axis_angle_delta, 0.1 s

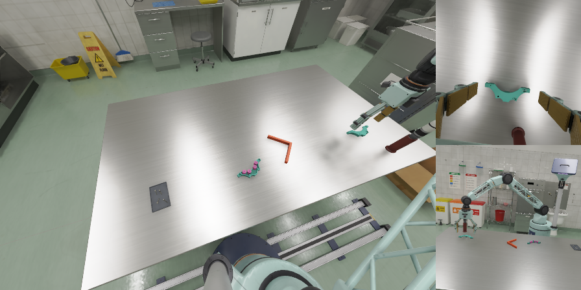R 986 -52 58, 1 0 -100, 85 -53 1, 166. Base. Head 38 56. Camera 36 254 666, 44 35 -83, 62 -79 0

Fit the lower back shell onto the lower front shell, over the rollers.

position: 0.0 0.0 -0.5; rotation: -0.19 -0.98 0.00 0.2
base: 0.0 0.0 0.0
